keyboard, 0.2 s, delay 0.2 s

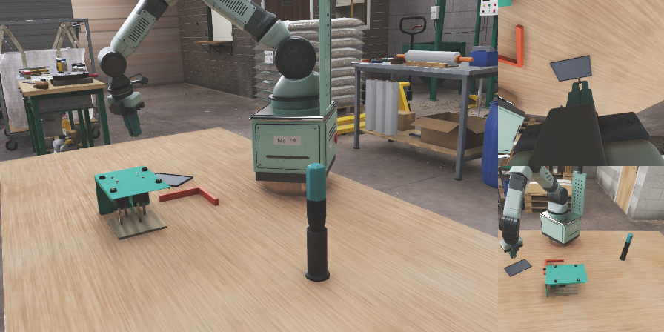R -366 297 1418, 12 96 25, -90 0 44, 5. Camera 479, -2 29 96, 100 5 0

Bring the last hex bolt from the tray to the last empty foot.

> d2 r2 s12 e8 l1
